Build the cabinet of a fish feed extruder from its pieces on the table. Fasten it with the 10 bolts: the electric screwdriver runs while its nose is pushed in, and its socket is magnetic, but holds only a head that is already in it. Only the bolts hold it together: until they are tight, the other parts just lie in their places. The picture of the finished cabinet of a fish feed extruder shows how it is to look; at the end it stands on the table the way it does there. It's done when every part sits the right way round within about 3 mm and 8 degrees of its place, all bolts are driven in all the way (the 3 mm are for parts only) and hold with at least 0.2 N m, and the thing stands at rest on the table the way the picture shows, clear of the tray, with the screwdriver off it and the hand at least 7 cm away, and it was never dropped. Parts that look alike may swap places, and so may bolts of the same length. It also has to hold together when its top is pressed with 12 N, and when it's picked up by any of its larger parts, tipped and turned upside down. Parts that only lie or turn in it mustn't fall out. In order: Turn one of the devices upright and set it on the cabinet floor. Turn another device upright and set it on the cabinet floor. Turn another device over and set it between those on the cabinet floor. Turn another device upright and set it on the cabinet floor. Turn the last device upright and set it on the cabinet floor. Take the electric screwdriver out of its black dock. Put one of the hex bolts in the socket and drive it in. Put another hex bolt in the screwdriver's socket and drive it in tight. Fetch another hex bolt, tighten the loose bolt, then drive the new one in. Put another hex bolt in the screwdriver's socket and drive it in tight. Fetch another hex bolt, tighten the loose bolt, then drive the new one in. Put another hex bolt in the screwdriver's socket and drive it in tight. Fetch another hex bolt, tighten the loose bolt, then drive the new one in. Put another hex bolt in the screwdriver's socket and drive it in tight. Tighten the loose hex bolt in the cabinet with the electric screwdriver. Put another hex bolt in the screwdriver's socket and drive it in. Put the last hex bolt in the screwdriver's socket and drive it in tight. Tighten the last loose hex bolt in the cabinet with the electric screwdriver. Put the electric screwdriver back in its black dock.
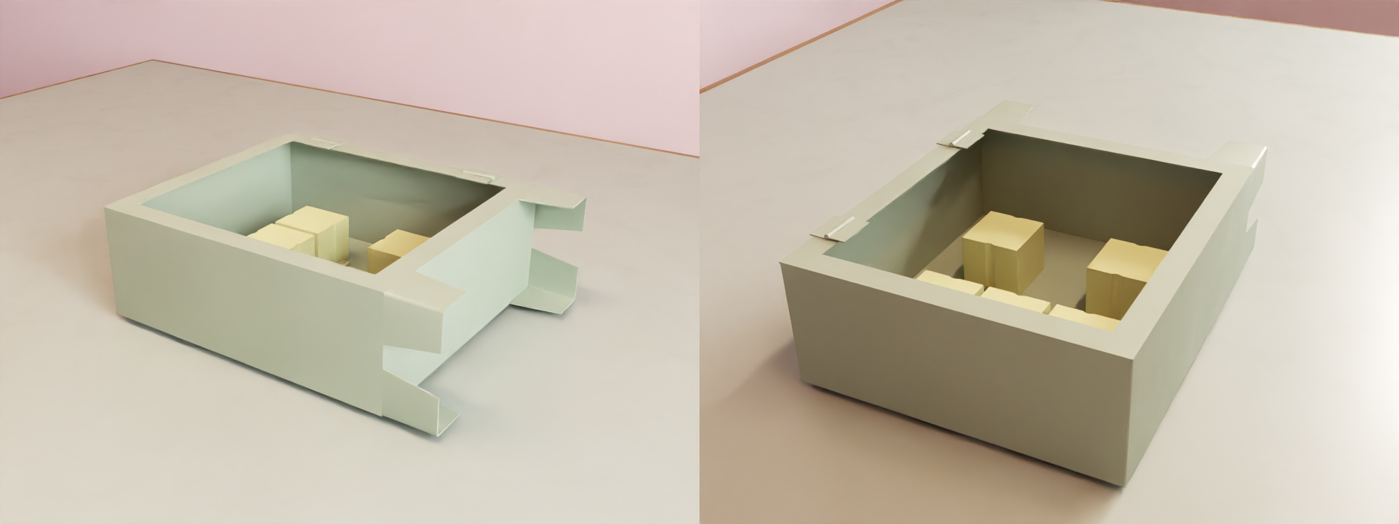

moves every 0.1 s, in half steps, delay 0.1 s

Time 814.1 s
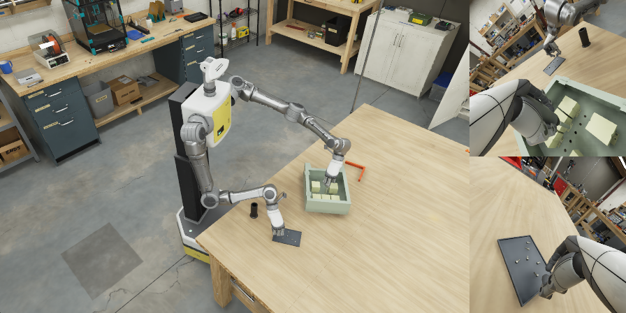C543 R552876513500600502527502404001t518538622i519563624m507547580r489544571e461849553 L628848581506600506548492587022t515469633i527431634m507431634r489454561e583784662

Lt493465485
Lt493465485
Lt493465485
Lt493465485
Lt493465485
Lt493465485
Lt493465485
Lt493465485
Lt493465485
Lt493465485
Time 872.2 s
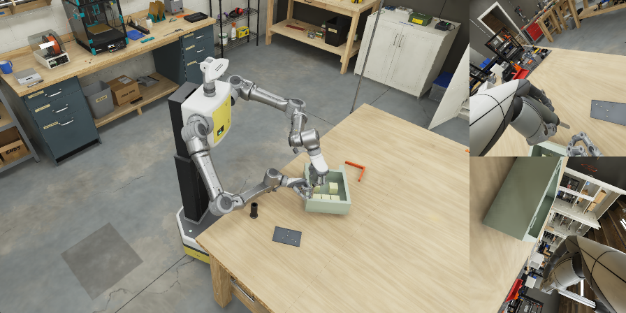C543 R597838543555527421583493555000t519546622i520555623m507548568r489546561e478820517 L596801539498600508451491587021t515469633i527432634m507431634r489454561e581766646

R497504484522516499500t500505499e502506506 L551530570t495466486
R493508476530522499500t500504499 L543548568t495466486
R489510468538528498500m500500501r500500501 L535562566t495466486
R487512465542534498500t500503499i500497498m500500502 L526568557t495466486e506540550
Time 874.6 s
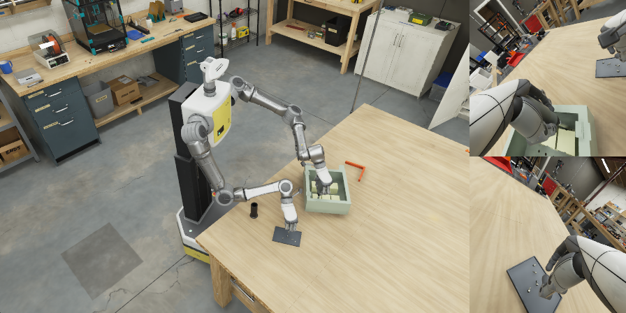C543 R568867514499600497511497401002t518538622i519564624m507547580r489544571e481842553 L613848563497600509451491587021t515469633i527432634m507431634r489454561e581793668

R476528491506536498500 Lt494466486
R484526495502524498500 Lt494466486
R490522500500512500500 Lt494466486
R496514502500506500500 Lt494466486
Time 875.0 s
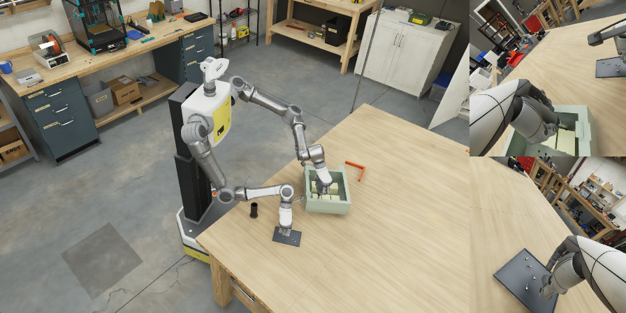C543 R563873512501600502485502401002t518537622i519564624m507547580r489544571e483843557 L613848563497600509451491587021t515469633i527432634m507431634r489454561e581793668

R498504502500502500500 Lt494466486
Lt494466486
Lt494466486
Lt494466486
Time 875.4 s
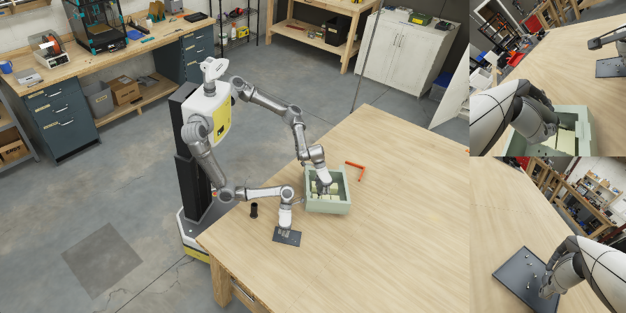C543 R563876512501600502482502402002t518537622i519564624m507547580r489544571e483843558 L613848563497600509451491587021t515469633i527432634m507431634r489454561e581793668

Lt494466486
Lt494466486
Lt494466486
Lt494466486
Lt494466486
Lt494466486
Lt494466486
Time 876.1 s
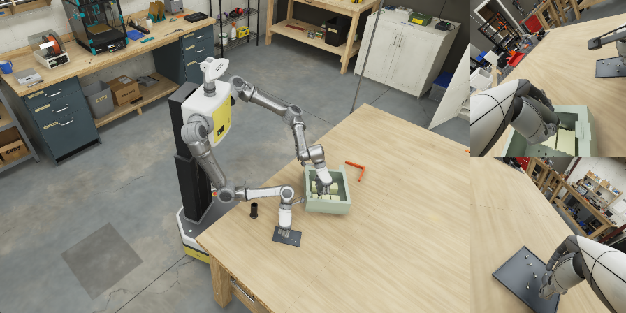C543 R563875512501600502482502402002t518537622i519564624m507547580r489544571e483843558 L613848563497600509451491587021t515469633i527432634m507431634r489454561e581793668

Lt494466486
Lt494466486
Lt494466486
Lt494466486
Lt494466486
Lt494466486
Lt494466486
Lt494466486
Lt494466486
Lt494466486
Lt494466486
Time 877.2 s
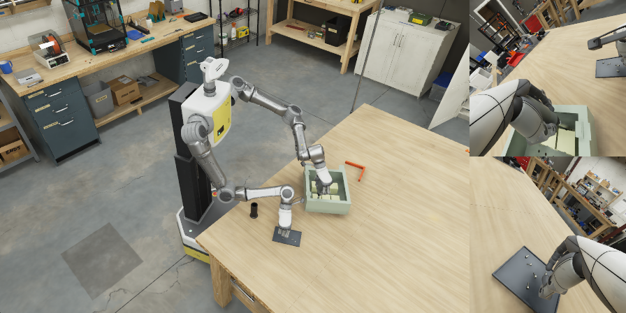C543 R563875512501600502482502402002t518537622i519564624m507547580r489544571e483843558 L613848563497600509451491587021t515469633i527432634m507431634r489454561e581793668

Lt494466486
Lt494466486
Lt494466486
Lt494466486
Lt494466486
Lt494466486
Lt494466486i497515495
Lt494466486
Lt494466486
Lt494466486
Lt494466485
Lt494466485
Lt494466485
Lt494466486
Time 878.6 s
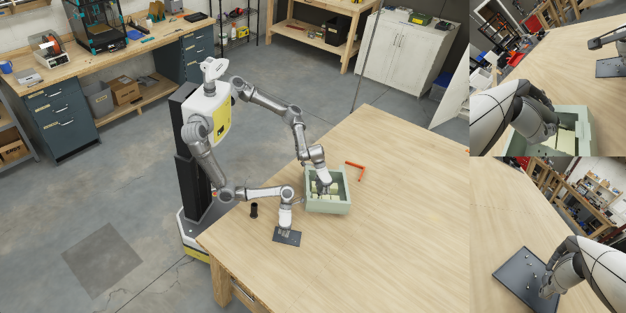C543 R563875512501600502482502402002t518537622i519564624m507547580r489544571e483843558 L613848563497600509451491587021t515469633i527432634m507431634r489454561e581793668

Lt494466486
Lt494466485
Lt494466485
Lt494466485
Lt494466486
Lt494466486
Lt494466485
Lt494466485
Lt494466485
Lt494466485
Lt494466485
Lt494466485
Lt494466485
Lt494466485
Lt494466485
Lt494466485
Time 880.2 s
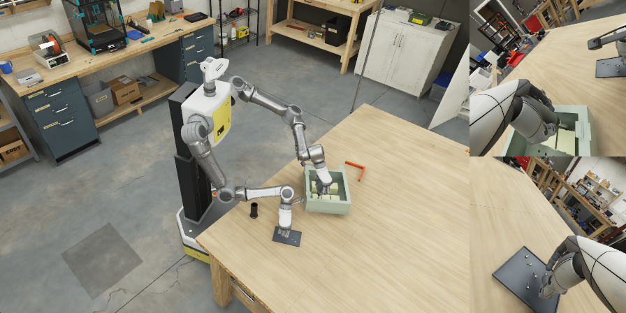C543 R563875512501600502482502402002t518537622i519564624m507547580r489544571e483843558 L613848563497600509451491587021t516469633i527432634m507431634r489454561e581793668

Lt494466485
Lt494466485
Lt494466485
Lt494466485
Lt494466485
Lt494466485
Lt494466485
Lt494466485
Lt494466485
Lt494466485
Lt494466485
Lt494466485
Lt494466485
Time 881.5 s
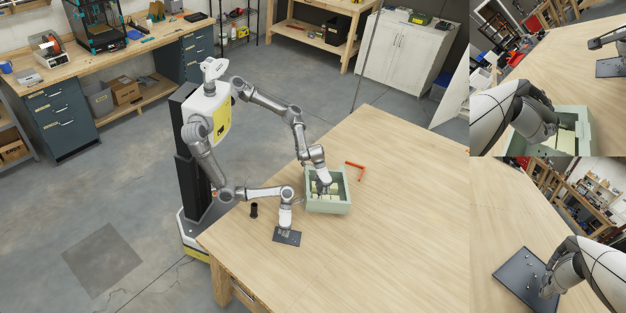C543 R563875512501600502482502402002t518537622i519564624m507547580r489544571e483843558 L613848563497600509451491587021t516469633i527432634m507431634r489454561e581793668

Lt494466485
Lt494466485
Lt494466485
Lt494466485
Lt494466485
Lt494466485
Lt494466485
Lt494466485
Lt494466485
Lt494466485
Lt494466485
Lt494466485
Lt494466485
Lt494466485
Lt494466485
